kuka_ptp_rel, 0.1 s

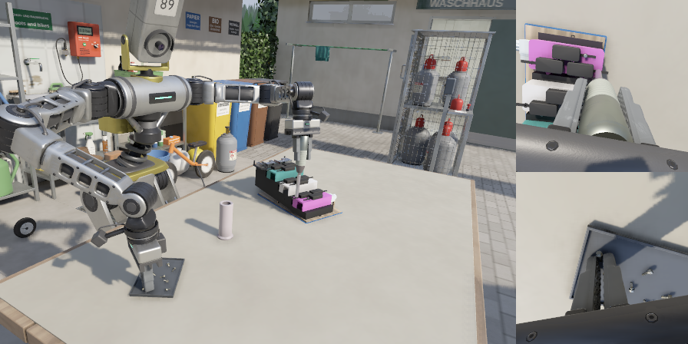R joints 84 66 -109 90 -91 63 142, 437 -384 17, 2 5 -100, -88 47 0, 6. L joints 90 38 -81 83 -93 90 16, 542 189 213, 15 -9 -99, -47 -88 0, 34. Torso joints 373. Base. Camera 963 -850 526, -46 83 -32, 86 51 7

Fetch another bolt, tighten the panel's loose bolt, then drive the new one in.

R: PTP_REL {A1 -0.05, A2 0.03, A3 -0.02, A4 0.06, A5 -0.05, A6 -0.08, A7 0.04}
R: GRIP(7.8)
L: GRIP(23.7)
